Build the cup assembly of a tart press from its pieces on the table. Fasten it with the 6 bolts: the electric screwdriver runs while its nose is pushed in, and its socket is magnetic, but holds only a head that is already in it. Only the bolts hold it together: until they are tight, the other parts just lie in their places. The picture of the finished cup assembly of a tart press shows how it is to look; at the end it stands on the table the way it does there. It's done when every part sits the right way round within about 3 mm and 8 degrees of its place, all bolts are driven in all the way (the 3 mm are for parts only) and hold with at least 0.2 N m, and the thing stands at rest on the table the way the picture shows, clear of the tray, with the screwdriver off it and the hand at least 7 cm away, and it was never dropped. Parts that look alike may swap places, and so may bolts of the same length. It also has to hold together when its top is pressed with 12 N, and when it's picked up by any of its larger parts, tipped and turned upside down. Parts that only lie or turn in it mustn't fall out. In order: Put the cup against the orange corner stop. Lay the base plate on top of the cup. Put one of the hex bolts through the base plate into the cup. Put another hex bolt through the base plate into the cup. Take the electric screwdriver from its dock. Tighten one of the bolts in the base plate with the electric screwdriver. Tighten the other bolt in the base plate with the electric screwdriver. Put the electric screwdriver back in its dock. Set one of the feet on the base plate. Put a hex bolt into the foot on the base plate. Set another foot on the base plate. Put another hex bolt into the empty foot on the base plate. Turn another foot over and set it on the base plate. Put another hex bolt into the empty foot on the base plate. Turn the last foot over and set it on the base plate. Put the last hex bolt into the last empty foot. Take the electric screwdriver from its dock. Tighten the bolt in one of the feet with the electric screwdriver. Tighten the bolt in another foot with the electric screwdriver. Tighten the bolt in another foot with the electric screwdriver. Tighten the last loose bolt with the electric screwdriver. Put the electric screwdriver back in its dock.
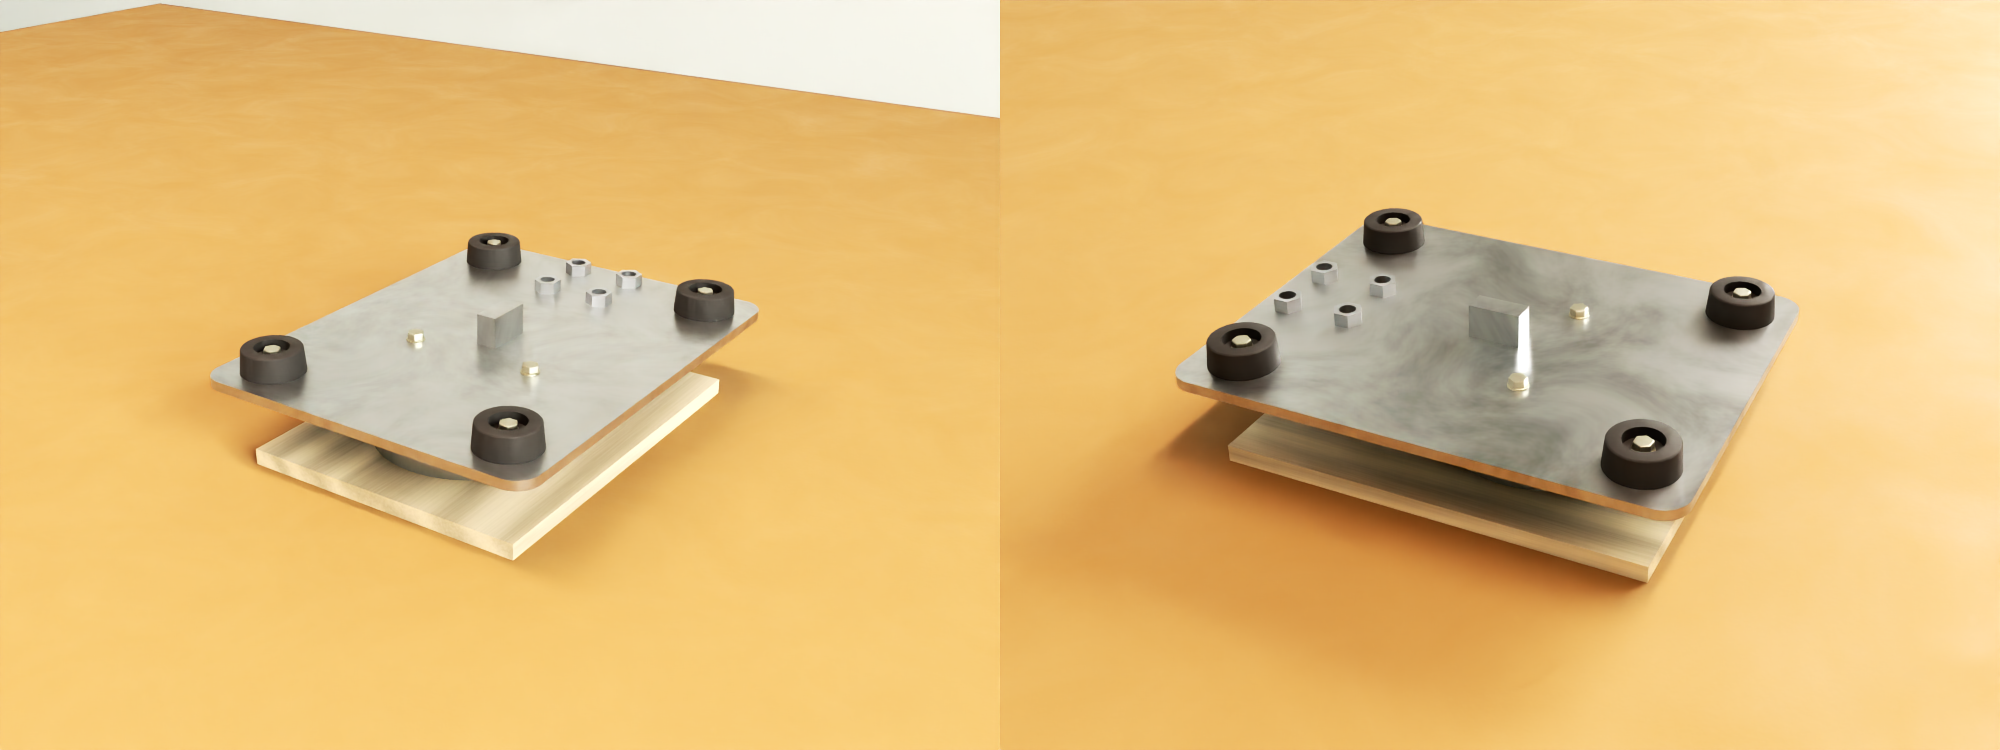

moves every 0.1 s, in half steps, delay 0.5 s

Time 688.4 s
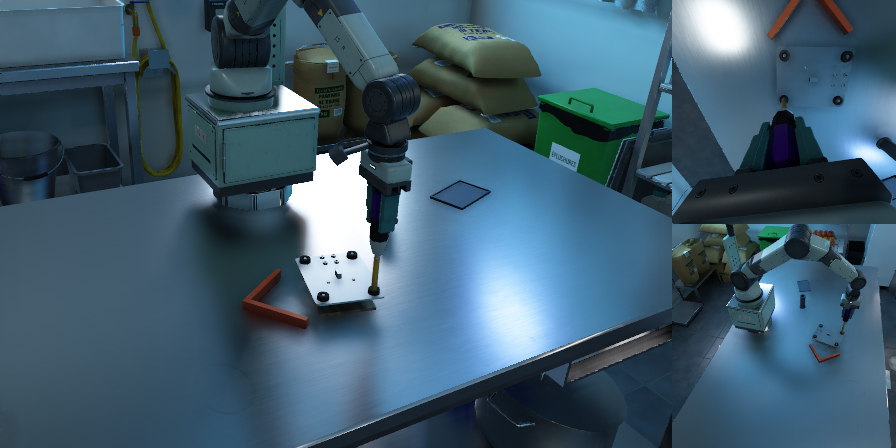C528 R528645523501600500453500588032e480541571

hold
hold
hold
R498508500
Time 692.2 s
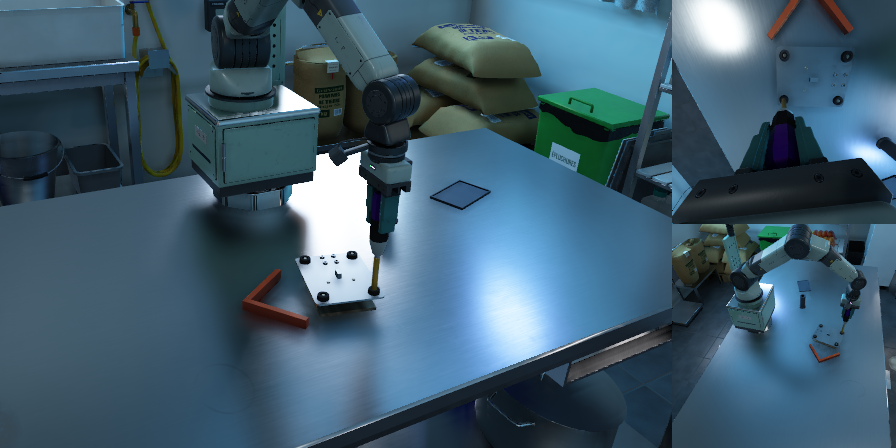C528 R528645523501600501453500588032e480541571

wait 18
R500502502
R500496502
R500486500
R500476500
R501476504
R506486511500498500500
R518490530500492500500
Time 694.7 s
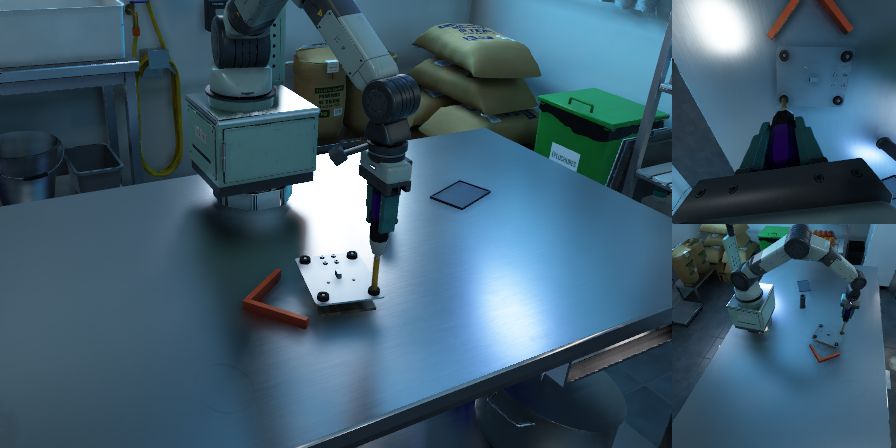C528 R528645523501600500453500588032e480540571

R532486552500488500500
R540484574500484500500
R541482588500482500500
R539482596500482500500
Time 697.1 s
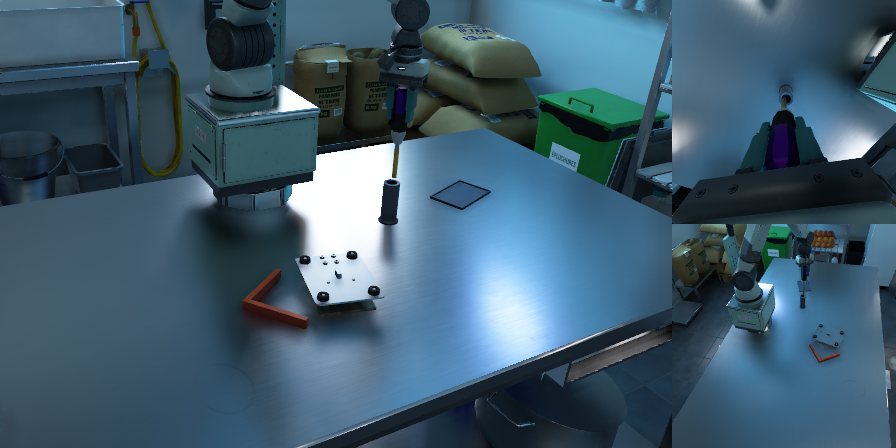C528 R542627615501600499408501538032e483512614

R500544498
R500532500
R500514500
R500504500
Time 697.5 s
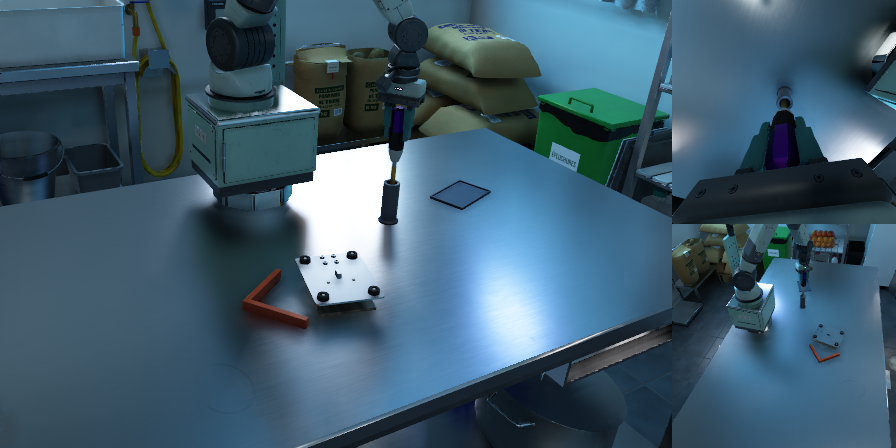C528 R542639616500600500408500538032e491517610

hold
hold
hold
hold
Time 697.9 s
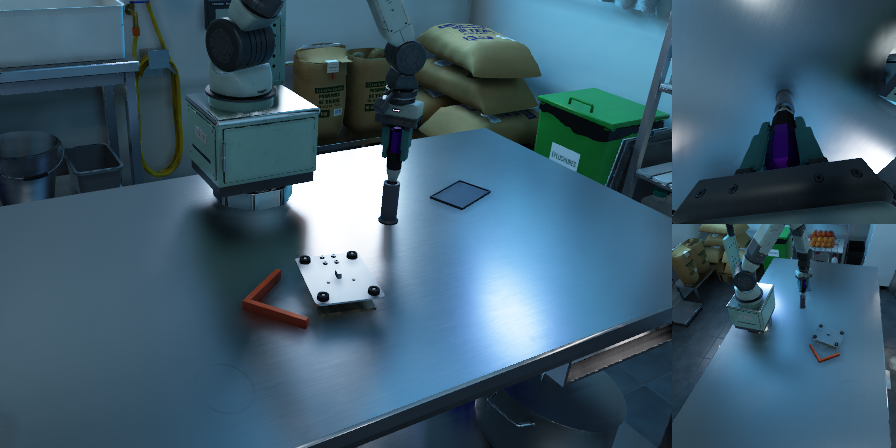C528 R542649616500600500408500538032e499522609

hold
R500500500
R500504500
R500508500
R500508502
R500506502
R500506500
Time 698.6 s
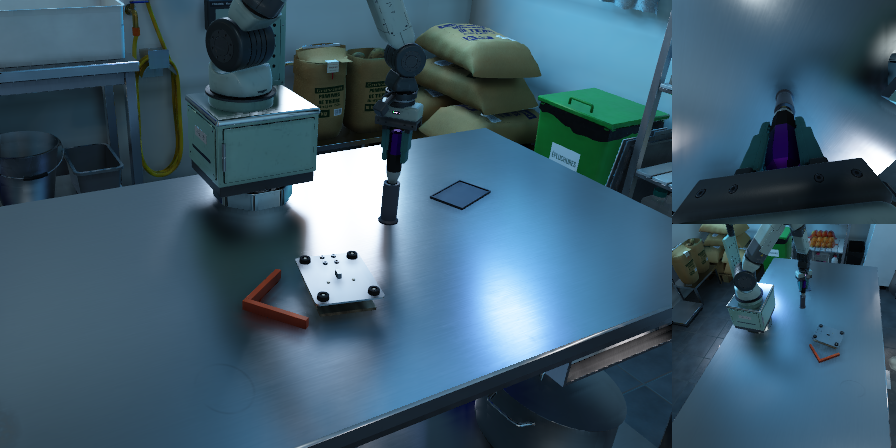C528 R542650616500600500408500538032e500522609

R500504500
R500502498
hold
R500498500500500500500
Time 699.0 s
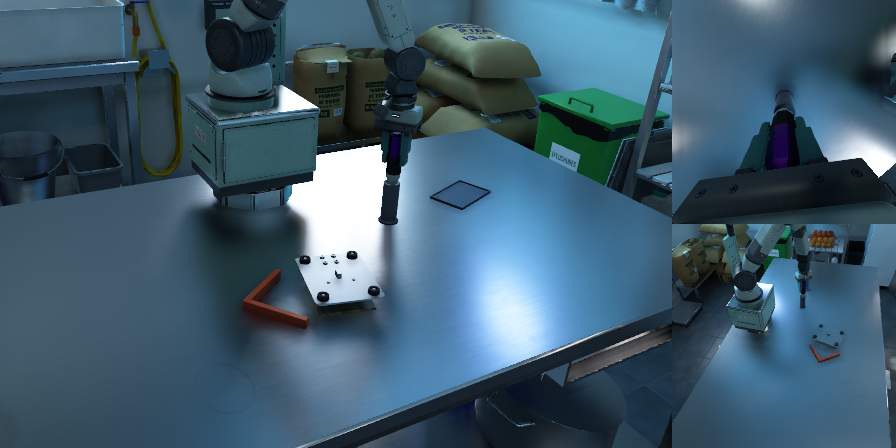C528 R542652616500600500408500538032e501523609

hold
hold
hold
hold
hold
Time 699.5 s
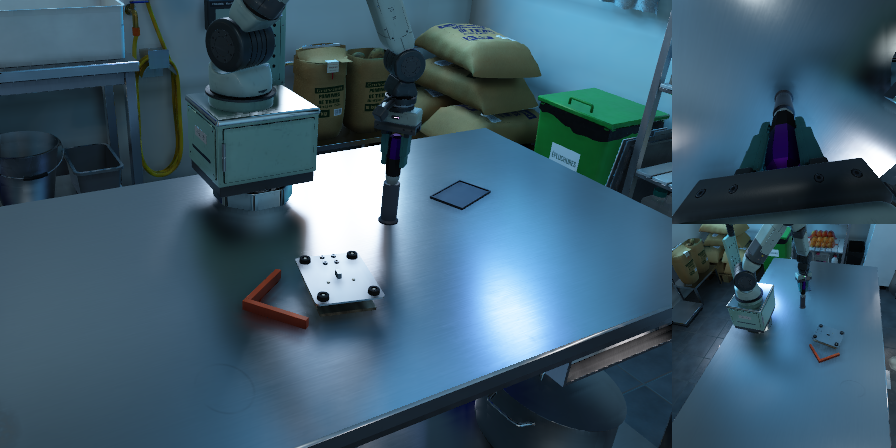C528 R542653616500600500408500538032e502524608

hold
R500498498500500500530
R500500498
hold
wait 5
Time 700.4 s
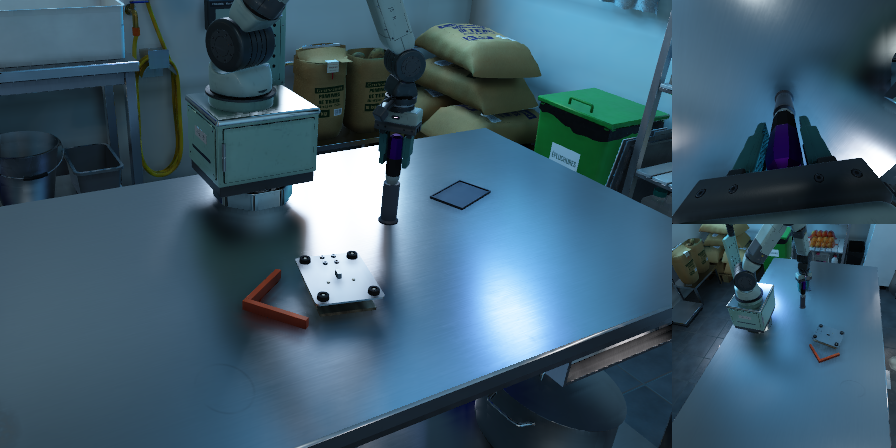C528 R542653616500600500408500538050e502524608

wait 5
R500498500500500500508
R500494500
R500484500
R500468502
R500452502
R500438500
R500432500
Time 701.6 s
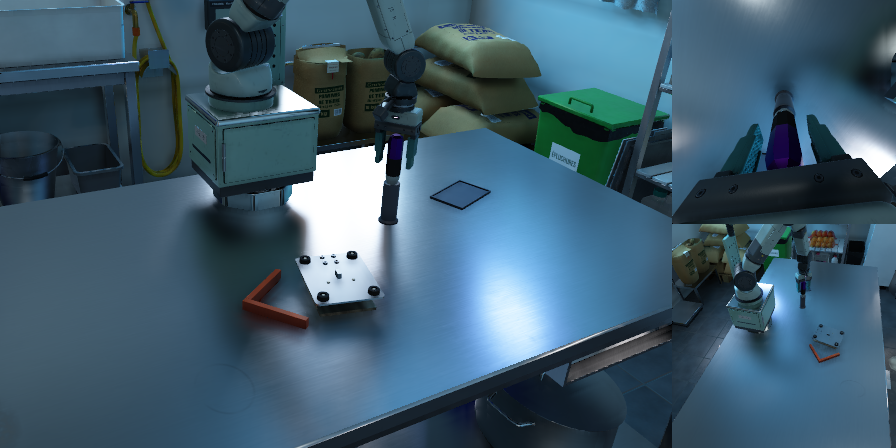C528 R542653616500600500408500538062e502524608

R500430500
R500436500
R500446500
R500462500
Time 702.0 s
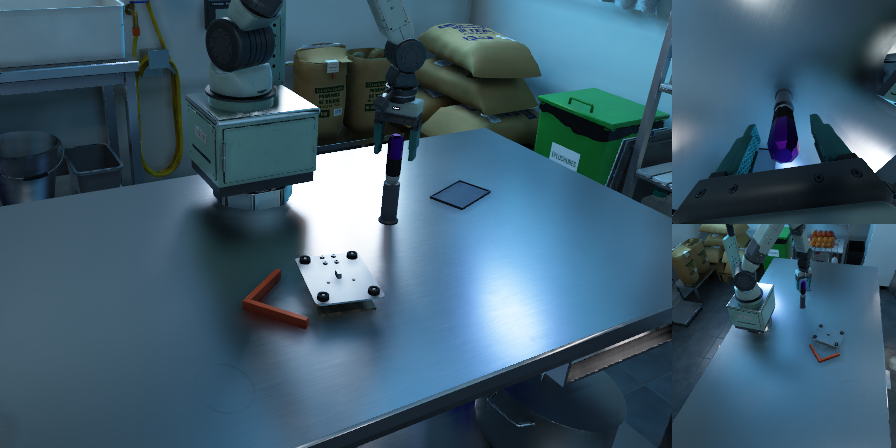C528 R542646616500600500408500538070e496520609

R502480500
R502490500
hold
hold
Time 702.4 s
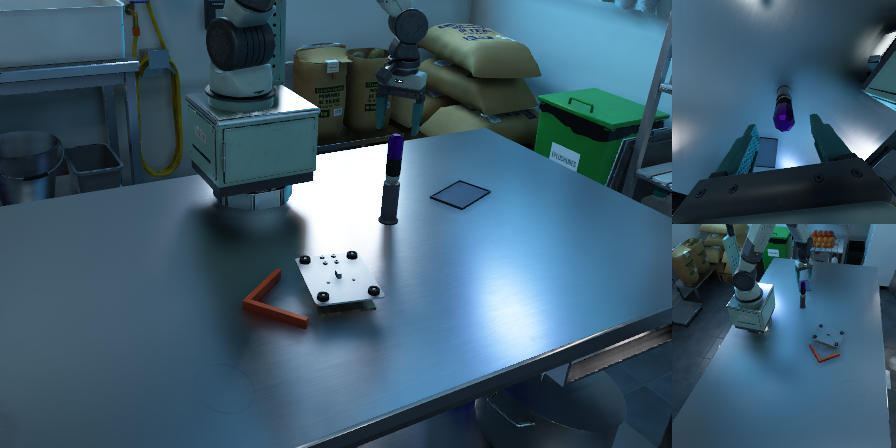C528 R542631616500600500408500538070e486513612

hold
hold
hold
hold
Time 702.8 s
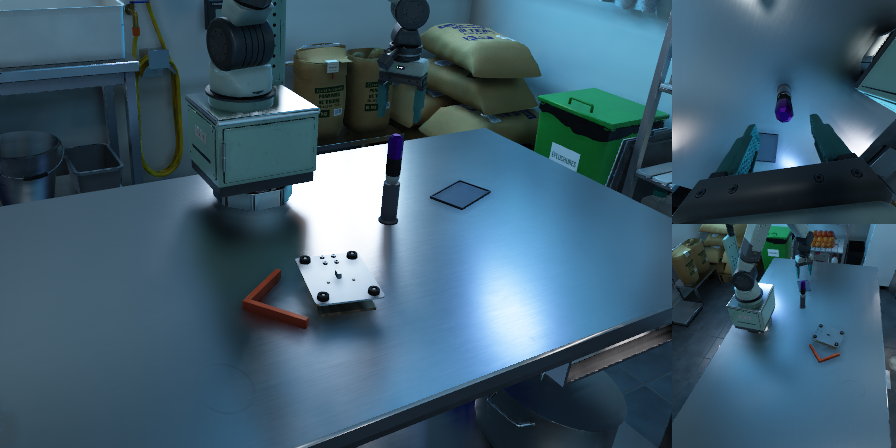C528 R542626616500600500408500538070e482511614

hold
hold
hold
hold
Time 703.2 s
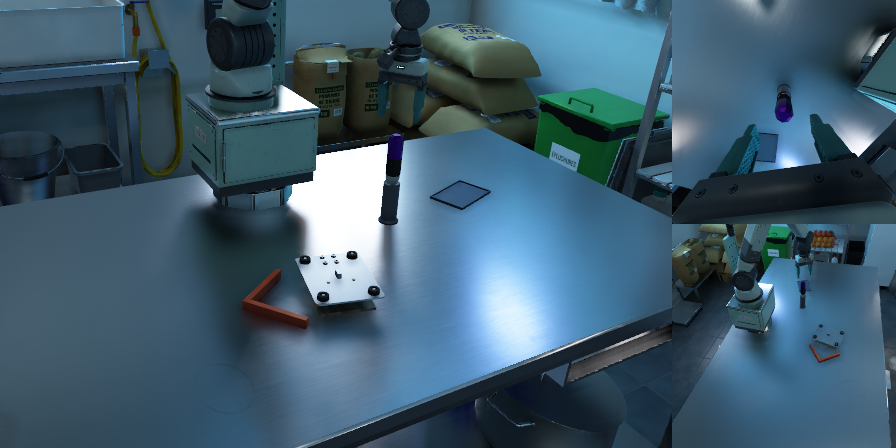C528 R542626616500600500408500538070e482511614

hold
hold
hold
hold
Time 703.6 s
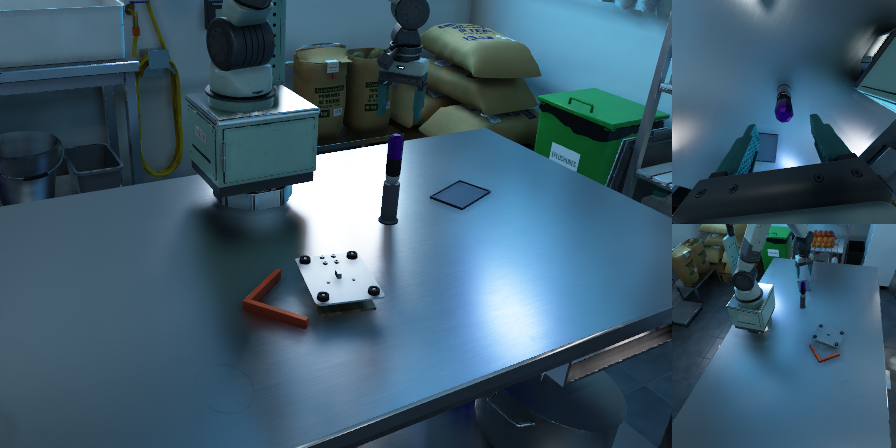C528 R542626616500600500408500538070e482511614

done
